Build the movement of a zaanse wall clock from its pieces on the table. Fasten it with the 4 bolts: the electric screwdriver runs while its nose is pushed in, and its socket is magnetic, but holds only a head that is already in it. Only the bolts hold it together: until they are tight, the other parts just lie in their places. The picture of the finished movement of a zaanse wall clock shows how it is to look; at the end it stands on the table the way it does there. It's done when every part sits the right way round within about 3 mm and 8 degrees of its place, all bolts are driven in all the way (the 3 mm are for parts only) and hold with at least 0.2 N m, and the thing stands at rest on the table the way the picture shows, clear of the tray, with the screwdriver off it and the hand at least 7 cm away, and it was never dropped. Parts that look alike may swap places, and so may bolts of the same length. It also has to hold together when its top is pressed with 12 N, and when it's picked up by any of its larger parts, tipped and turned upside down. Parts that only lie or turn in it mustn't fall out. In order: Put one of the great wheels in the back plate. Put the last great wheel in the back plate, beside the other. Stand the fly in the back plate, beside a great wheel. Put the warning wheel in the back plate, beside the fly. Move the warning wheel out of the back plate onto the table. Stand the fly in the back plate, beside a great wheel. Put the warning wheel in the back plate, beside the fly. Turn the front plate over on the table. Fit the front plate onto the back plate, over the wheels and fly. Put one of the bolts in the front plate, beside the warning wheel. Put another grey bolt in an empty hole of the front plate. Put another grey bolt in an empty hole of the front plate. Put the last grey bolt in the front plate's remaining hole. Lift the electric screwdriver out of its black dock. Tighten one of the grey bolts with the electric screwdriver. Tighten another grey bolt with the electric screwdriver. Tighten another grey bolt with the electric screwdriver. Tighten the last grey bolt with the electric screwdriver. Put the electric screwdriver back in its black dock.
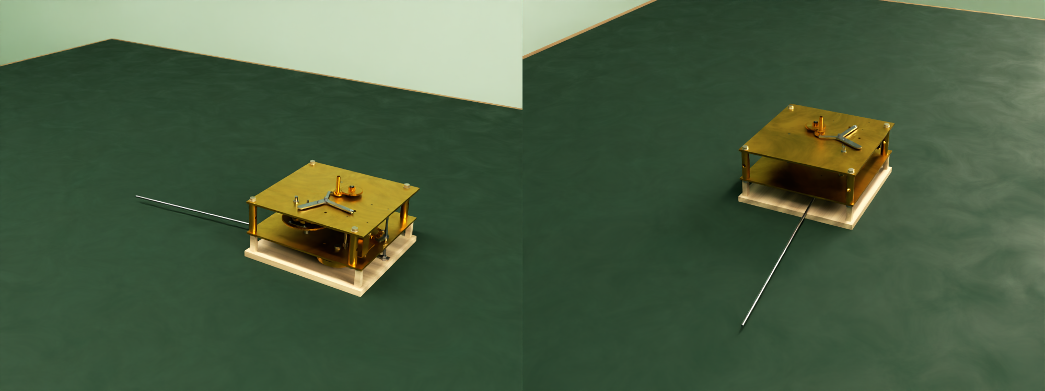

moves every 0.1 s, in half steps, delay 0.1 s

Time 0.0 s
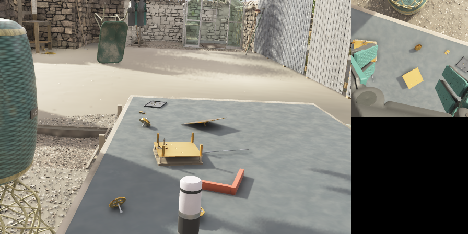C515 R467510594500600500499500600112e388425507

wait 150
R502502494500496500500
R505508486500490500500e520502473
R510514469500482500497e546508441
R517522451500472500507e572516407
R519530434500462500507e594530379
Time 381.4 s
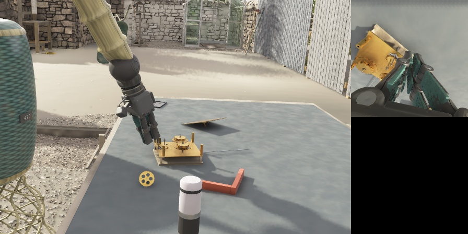C515 R485589533533593518440505580004e409438481

hold
hold
hold
hold
hold
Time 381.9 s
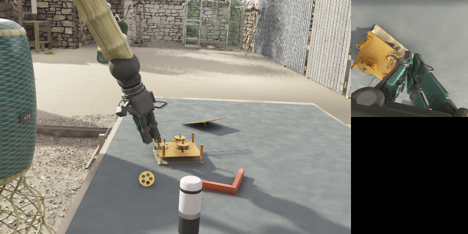C515 R485589533533593518441506581004e409438481

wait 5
R500500500500498500500
R502502499499496503500
R502502499499496503500
hold
hold
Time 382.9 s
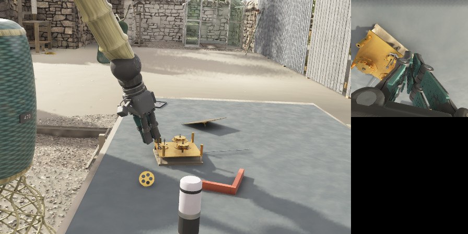C515 R485589533532593518439505579004e410439478

hold
hold
hold
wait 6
R500500500500498500500
R500500500500496500500
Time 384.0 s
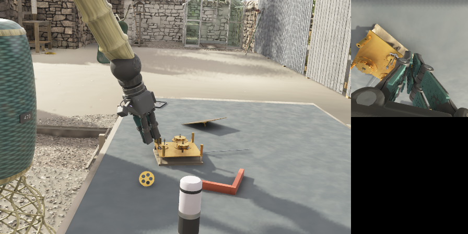C515 R485589533532593518439505579004e410439478

R499498498
hold
hold
hold
hold
hold
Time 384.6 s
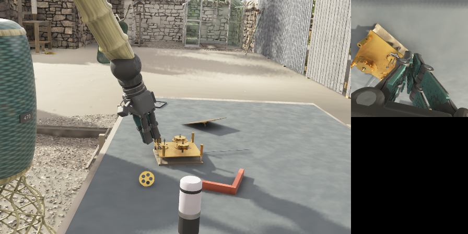C515 R485589533531593519438505578004e410440476

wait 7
R500502500
R498502501503502497500
R498502501
hold
hold
hold
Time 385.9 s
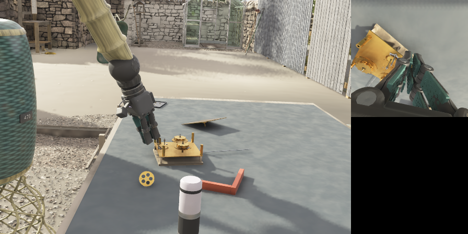C515 R485589533533592520438505579004e409439478

hold
hold
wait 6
R501498502498500501500
R499498504
R499498504497498499500
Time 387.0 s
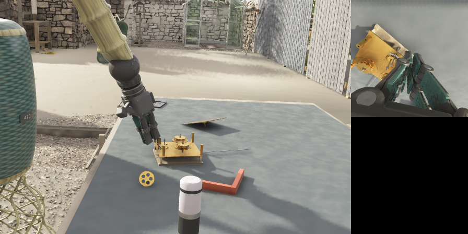C515 R485589533533592519439505579004e409439479

hold
R500500500500500500500
hold
hold
hold
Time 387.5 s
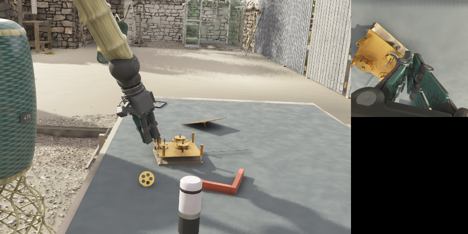C515 R485589533533593519438506578004e409439480

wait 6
R500500500
R502502499501498502500
R502502499501498504500
hold
hold
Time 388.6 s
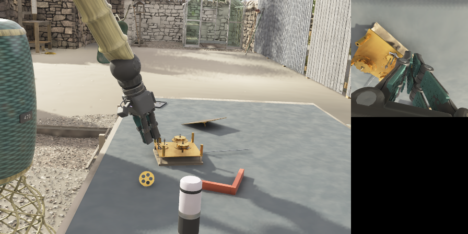C515 R485589533532593520437505578004e410440476

hold
hold
hold
hold
hold
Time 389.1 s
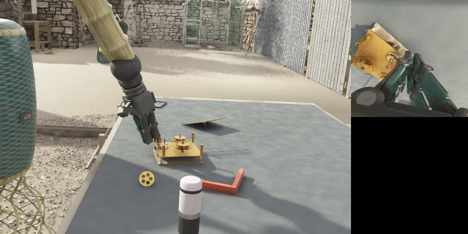C515 R485589533531593520437505578004e411440476

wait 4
R498500501500502500500
R497498499499506498500
R496498499499506498500
hold
hold
hold
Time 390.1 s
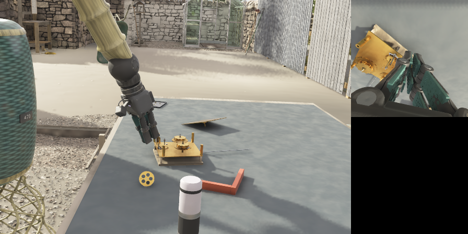C515 R484589533533593519440505580004e409438480

R500498500
hold
R500500500
hold
hold
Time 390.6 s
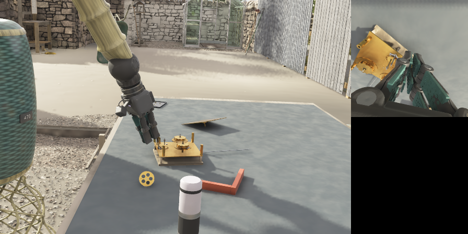C515 R484589533533593519440505580004e409438480

hold
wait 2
R500500500498500501500
R502502499498498501500
R503504501499498503500
hold
